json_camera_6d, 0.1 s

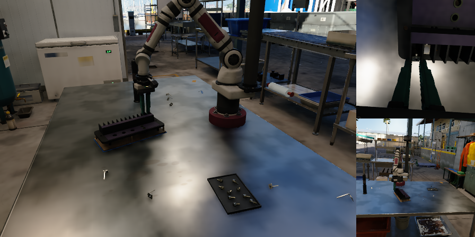R -145 -25 1118, -1 91 40, -85 20 -48, 13. Camera 480, -2 -92 -40
{"arm": {"position": [-0.145, -0.025, 1.118], "rotation": [0.526, 0.349, -0.776, -0.850, 0.204, -0.485], "gripper": 0.013}}

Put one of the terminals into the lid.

{"arm": {"position": [-0.144, -0.024, 1.118], "rotation": [0.526, 0.349, -0.776, -0.850, 0.204, -0.485], "gripper": 0.019}}
